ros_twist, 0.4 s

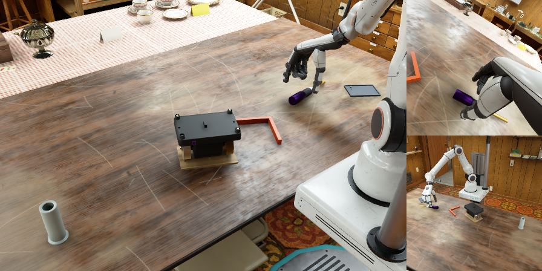R 543 -215 77, -3 20 -98, 98 20 1, 69, tips 21 10 180, 29 124 181, 9 76 154, -17 82 159, -36 91 151. Camera -271 785 766, 66 -46 -60, -58 -82 0

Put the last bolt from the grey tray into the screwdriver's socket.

twist: {linear: {x: 0.000, y: 0.000, z: 0.000}, angular: {x: 0.00, y: 0.00, z: 0.00}}
gripper: {position: 0.099}
thumb: {thumb_x: 0.000, thumb_y: -0.029, thumb_z: -0.007}
index: {index_x: -0.007, index_y: 0.029, index_z: -0.008}
middle: {middle_x: 0.002, middle_y: -0.011, middle_z: -0.063}
ring: {ring_x: 0.004, ring_y: -0.027, ring_z: -0.110}
little: {little_x: 0.006, little_y: -0.046, little_z: -0.123}
